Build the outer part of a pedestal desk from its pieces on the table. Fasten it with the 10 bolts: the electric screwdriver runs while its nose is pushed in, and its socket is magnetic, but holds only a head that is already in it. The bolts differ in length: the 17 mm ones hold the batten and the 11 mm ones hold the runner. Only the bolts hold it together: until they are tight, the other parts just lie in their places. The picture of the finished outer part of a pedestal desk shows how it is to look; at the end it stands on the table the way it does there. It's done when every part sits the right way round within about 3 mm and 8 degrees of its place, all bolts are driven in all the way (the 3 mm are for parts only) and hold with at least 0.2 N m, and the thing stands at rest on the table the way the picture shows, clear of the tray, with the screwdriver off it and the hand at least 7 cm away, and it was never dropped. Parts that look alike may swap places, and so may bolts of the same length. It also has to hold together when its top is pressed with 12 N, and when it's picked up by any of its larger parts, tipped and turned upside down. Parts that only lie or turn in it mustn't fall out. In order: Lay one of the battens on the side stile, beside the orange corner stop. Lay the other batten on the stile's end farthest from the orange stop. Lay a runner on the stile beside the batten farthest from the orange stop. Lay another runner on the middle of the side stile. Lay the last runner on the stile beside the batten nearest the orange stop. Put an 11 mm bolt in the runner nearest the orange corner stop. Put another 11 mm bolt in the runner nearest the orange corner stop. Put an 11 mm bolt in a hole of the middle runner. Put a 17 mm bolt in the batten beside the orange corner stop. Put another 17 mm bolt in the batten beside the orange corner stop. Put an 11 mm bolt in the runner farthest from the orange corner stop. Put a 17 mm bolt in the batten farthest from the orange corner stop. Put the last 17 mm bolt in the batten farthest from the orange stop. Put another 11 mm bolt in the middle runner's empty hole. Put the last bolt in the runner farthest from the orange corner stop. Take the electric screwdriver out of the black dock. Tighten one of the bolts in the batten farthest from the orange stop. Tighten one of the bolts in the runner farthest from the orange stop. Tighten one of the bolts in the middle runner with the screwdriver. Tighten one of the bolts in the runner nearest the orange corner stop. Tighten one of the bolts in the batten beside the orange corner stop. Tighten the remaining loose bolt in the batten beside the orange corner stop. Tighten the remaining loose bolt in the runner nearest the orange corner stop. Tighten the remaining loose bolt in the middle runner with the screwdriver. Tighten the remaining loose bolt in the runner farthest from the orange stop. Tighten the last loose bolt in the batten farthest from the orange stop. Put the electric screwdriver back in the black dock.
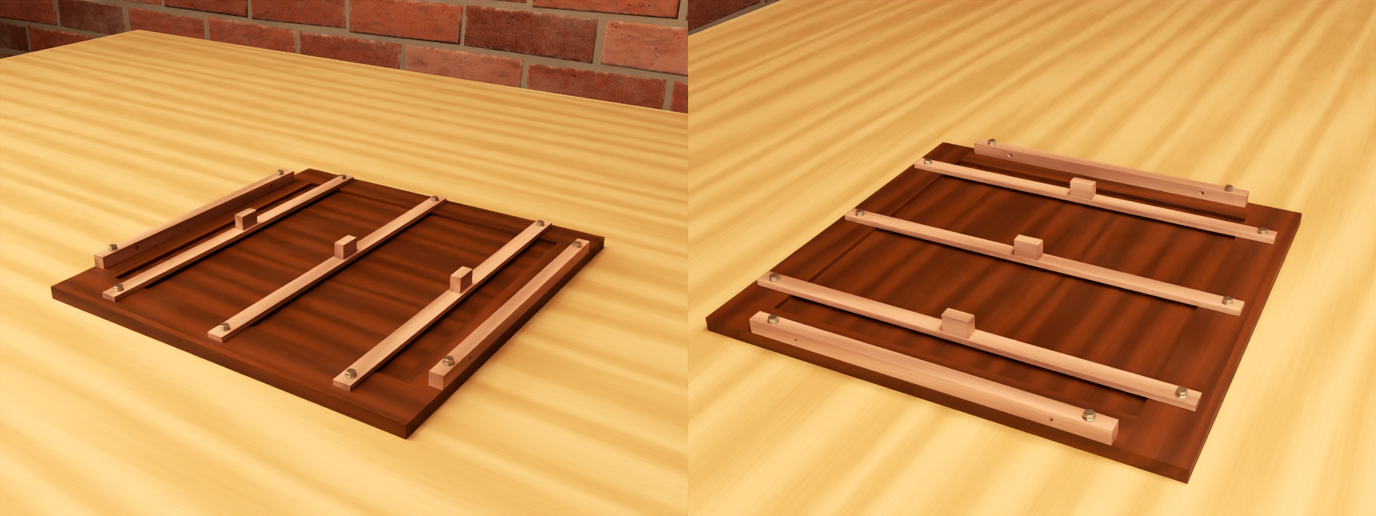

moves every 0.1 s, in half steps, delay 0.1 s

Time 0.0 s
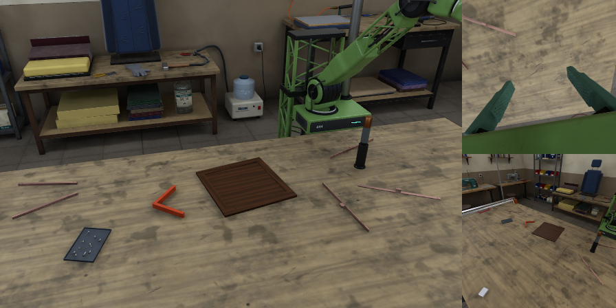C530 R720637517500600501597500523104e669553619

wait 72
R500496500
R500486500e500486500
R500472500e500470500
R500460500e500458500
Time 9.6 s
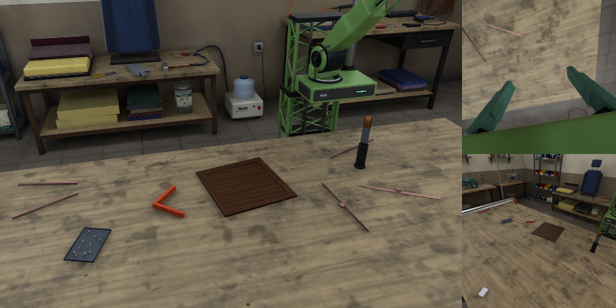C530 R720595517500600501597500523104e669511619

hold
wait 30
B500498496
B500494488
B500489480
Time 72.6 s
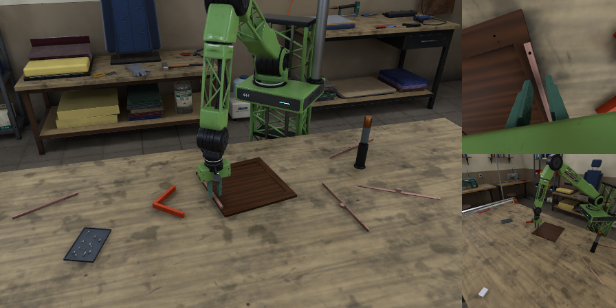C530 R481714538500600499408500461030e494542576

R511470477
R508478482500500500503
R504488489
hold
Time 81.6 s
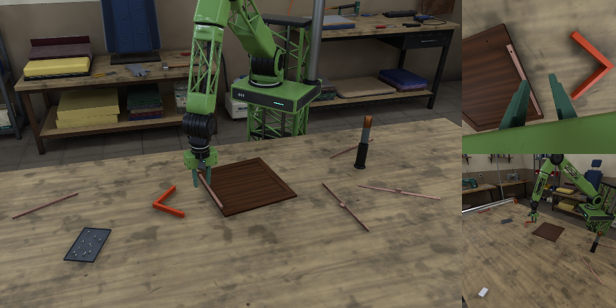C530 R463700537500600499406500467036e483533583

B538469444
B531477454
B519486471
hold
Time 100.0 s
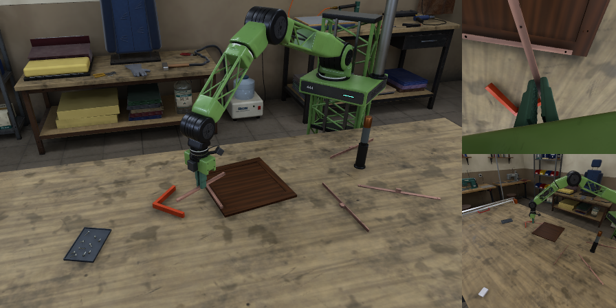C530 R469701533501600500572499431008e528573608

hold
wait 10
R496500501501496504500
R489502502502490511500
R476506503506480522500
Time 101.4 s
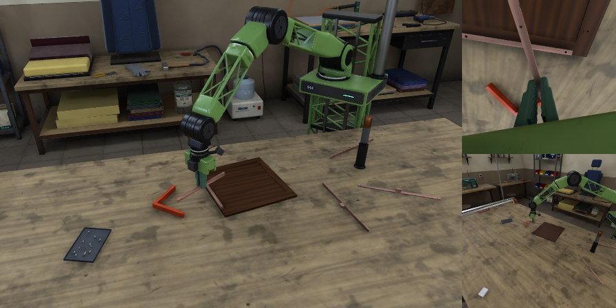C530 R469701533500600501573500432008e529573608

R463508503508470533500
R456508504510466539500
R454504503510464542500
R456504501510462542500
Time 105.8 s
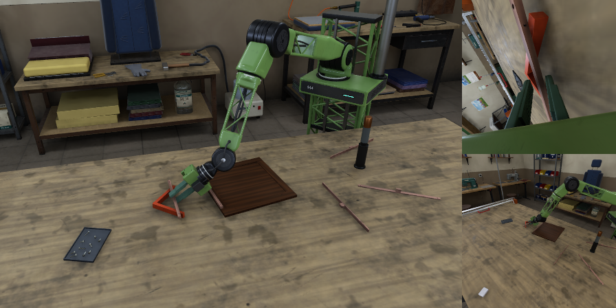C530 R439712533421556477554583516025e530583602

R516484515508502485500
R512488519511502477500
R503492519510502472504
R498498515507500472500
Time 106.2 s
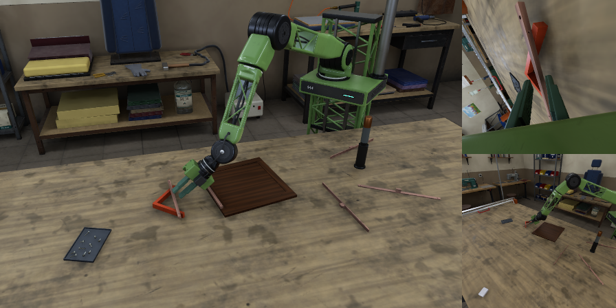C530 R442710536427565480562576519025e531576605

R495500512506500473500
R494498511504500478500
R495498510506500479500
R495500510507500481500
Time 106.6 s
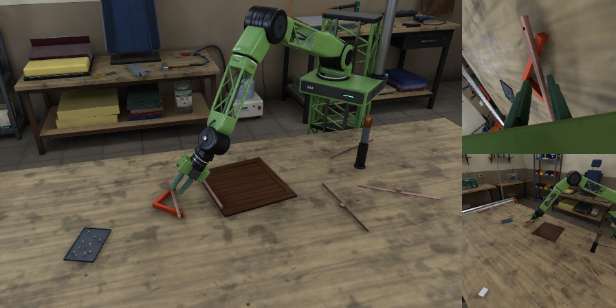C530 R442709539440578484575562522029e528572609

R496500511505500482500
R496498511505500482500
R498500510507500481500
R495500510507500481500
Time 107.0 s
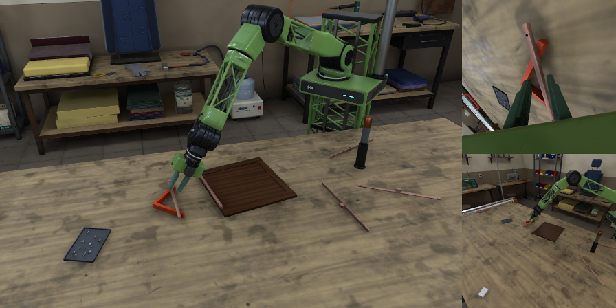C530 R441709541451586487583550524029e525572612

R495500512507502478500
R495498515509502474500
R495496515510500470504
R495496518511500464500
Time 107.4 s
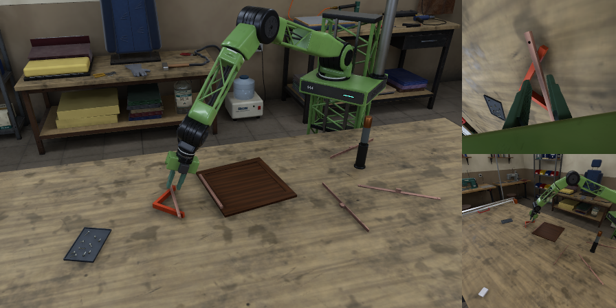C530 R440709544466594493590535526029e521574614

R494494521510500457496
R495494518508498461500
R496496511505498472500
R499498508504498483500
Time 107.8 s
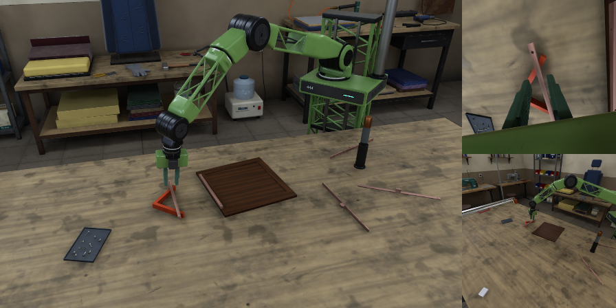C530 R439707547493600499596507528029e513582618

hold
hold
hold
hold
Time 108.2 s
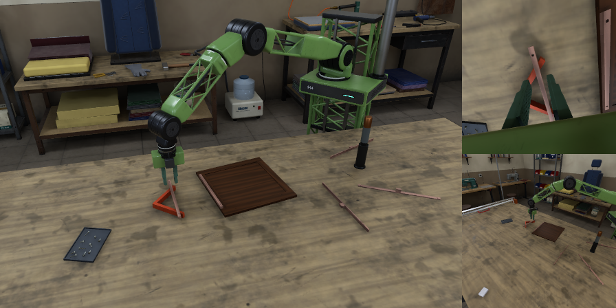C530 R439707548500600501596500529029e510585618

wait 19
R500504497500500500503
R502510493500500500503
R504518489500500500490
R504526486
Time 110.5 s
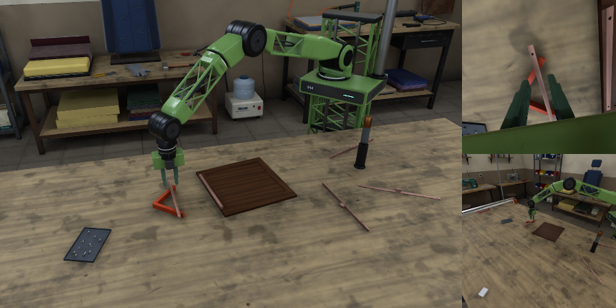C530 R439708547500600501596500529028e510587618

R502530487
R502528493
R500520497
R502514499
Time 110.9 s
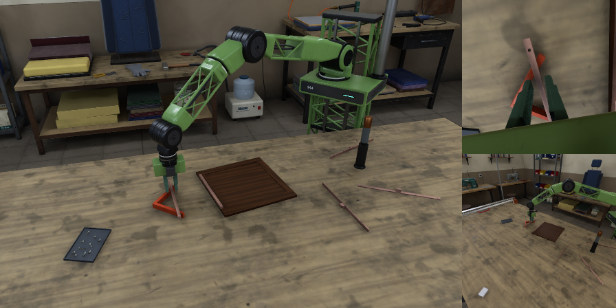C530 R439714545500600501596500529023e510592616

R502510499
R500504500500502500503
R498500501500502500477
hold
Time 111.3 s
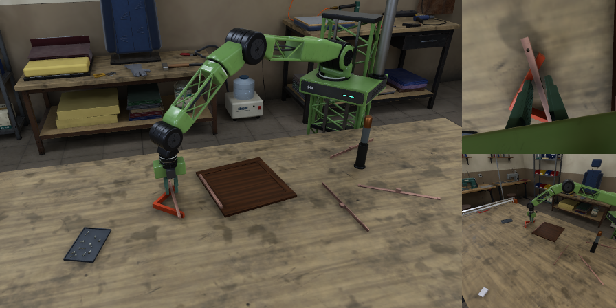C530 R439715545500600501596500528026e510593615

R500502500
hold
hold
hold
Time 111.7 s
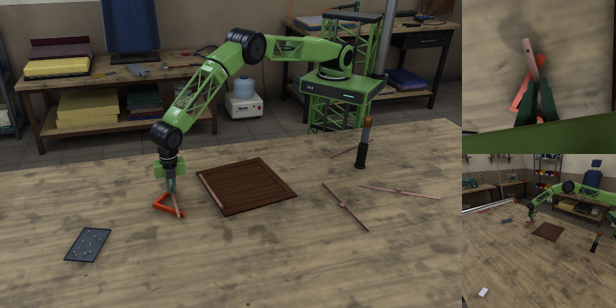C530 R439716545500600501596500528008e510593616

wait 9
R500498500
R500490500
R500480500
R504464502500504500500
R511456504500510500500
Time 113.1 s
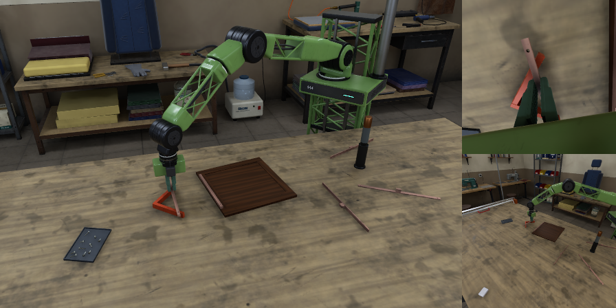C530 R440713545500600501596500527008e510592616

R527456506500522500500
R543468507500538500500
R560484511500554500500
R571494515499564498500
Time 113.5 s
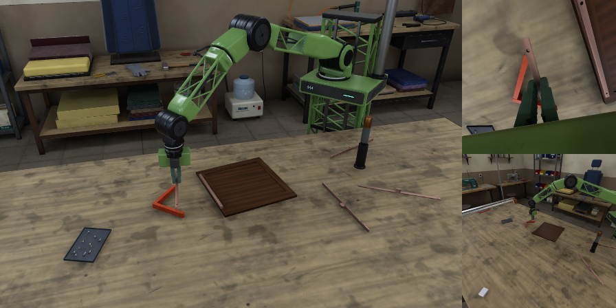C530 R446705546500600501600500506008e514581617

R575500516500568497500
R577502515502568499500
R576502513502568499500
R577500515500568500500
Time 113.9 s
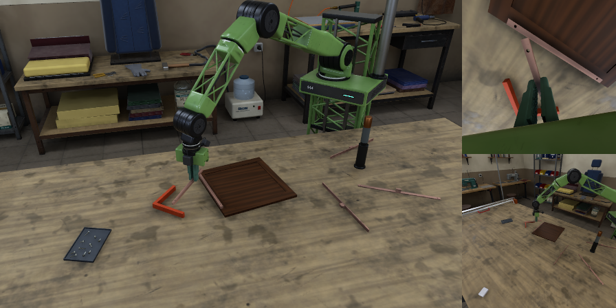C530 R462705550500600501590500457008e521569616

R577500515500570500500
R577502515502570499500
R574502515500568497500
R576502513499568498500
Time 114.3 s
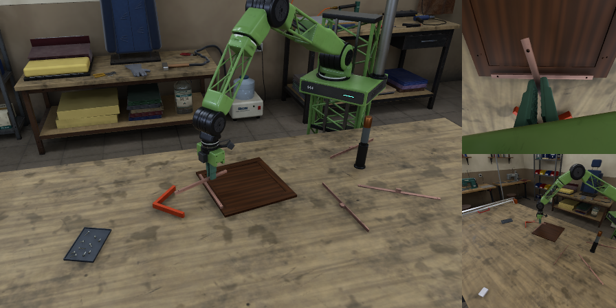C530 R479705553501600501558500418008e529559615

R576500513500570500500
R574502515502570499500
R574502515502568499500
R574500518500568500500
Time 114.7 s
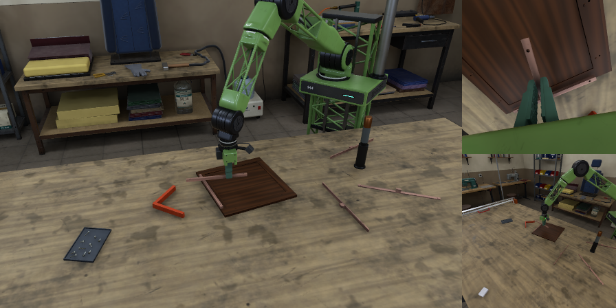C530 R495706556501600500510500400008e537552614

R577502515500570500500
R577502515500570500500
R575502516500570500500
R577500518502568499500
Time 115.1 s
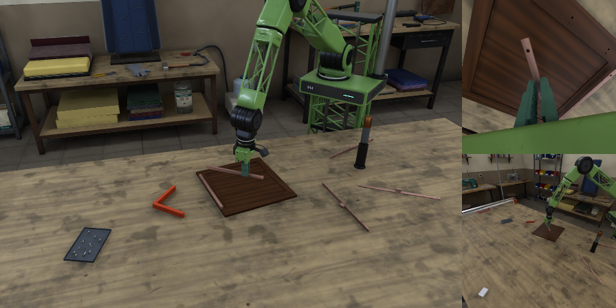C530 R511706560500600500460500409008e546546612

R575500516500568497500
R576500513500568500500
R567506513500562500500
R559512509500552500500
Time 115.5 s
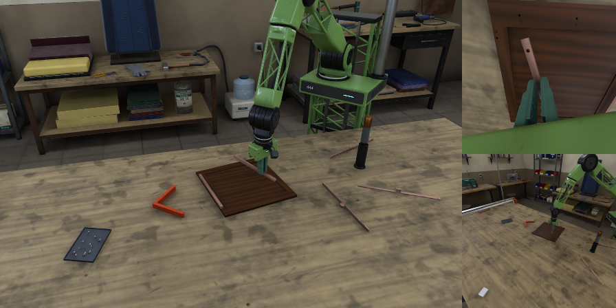C530 R528706563500600499420500439008e554541610

R538522507500538500500
R522526504502522499500
R510524502
R503518500500502500500
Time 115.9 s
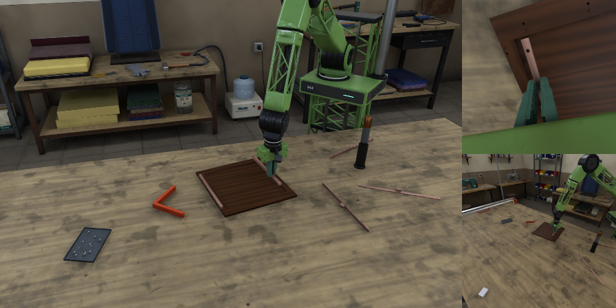C530 R535711564500600500408500460008e559542607

R500510500
hold
hold
hold
hold
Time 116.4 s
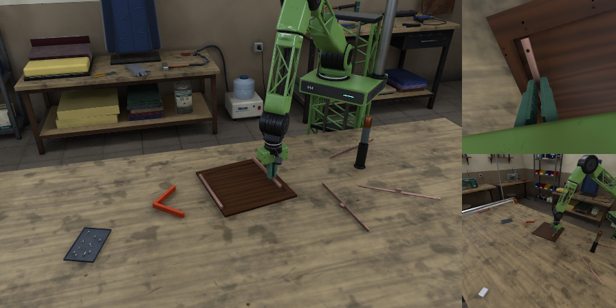C530 R535712564500600500408500460008e558544606

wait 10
R504502502
R511504504
R519508507
R523510511
R530514516
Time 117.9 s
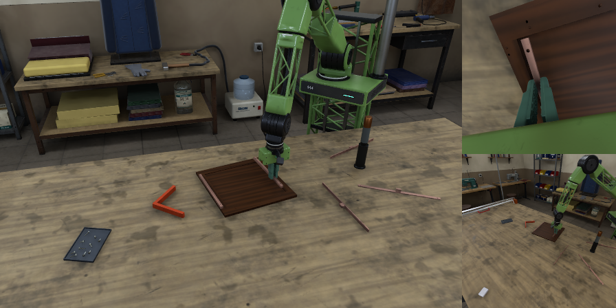C530 R537713565500600500408500460008e559544605

R533514516
R529514512
R522512510
R512510505
